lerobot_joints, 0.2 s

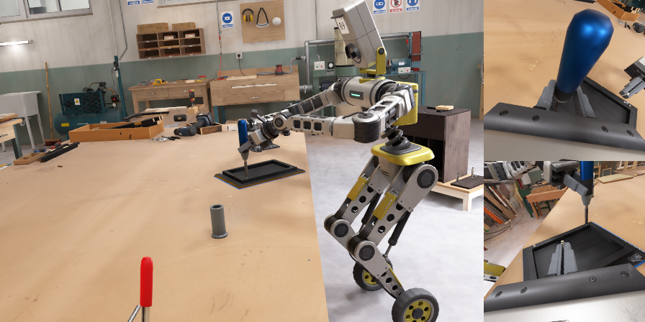R joints 55 46 -62 80 -41 57 -85, 513 -101 92, 8 96 -28, 100 -7 4, 2. L joints 77 40 -77 90 -102 36 2, 612 71 145, 58 -62 -53, -73 -69 0, 34. Torso joints 295. Base. Camera 937 1622 521, -19 -95 -26, -97 22 -8
{"right_j1.pos": 55.5, "right_j2.pos": 45.8, "right_j3.pos": -62.3, "right_j4.pos": 80.0, "right_j5.pos": -41.1, "right_j6.pos": 56.9, "right_j7.pos": -84.7, "right_grip.pos": 2, "left_j1.pos": 76.7, "left_j2.pos": 40.4, "left_j3.pos": -77.2, "left_j4.pos": 89.8, "left_j5.pos": -102.2, "left_j6.pos": 35.6, "left_j7.pos": 2.4, "left_grip.pos": 31, "t1.pos": 295.3, "forward.pos": 0.0, "left.pos": 0.0, "turn_left.pos": 0.0}

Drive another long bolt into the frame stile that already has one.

{"right_j1.pos": 50.9, "right_j2.pos": 37.2, "right_j3.pos": -58.0, "right_j4.pos": 74.9, "right_j5.pos": -35.7, "right_j6.pos": 55.1, "right_j7.pos": -90.2, "right_grip.pos": 4, "left_j1.pos": 76.2, "left_j2.pos": 40.2, "left_j3.pos": -77.4, "left_j4.pos": 89.4, "left_j5.pos": -102.4, "left_j6.pos": 35.2, "left_j7.pos": 2.0, "left_grip.pos": 22, "t1.pos": 295.1, "forward.pos": 0.0, "left.pos": -0.1, "turn_left.pos": 0.0}
